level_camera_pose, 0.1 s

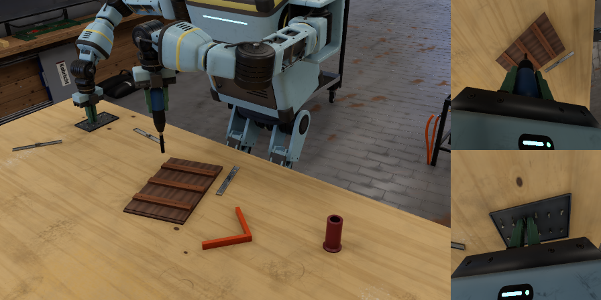R -551 821 1704, 0 100 0, 63 0 77, 8. L -210 569 1248, 0 100 0, 96 0 27, 35. Base. Camera 836, -2 50 87, 100 3 0
R362705676500600500563500577008 L447642562500600500596500527035 B500500500

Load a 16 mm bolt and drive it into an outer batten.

R362705676500600500563500577000 L447642562500600500596500527000
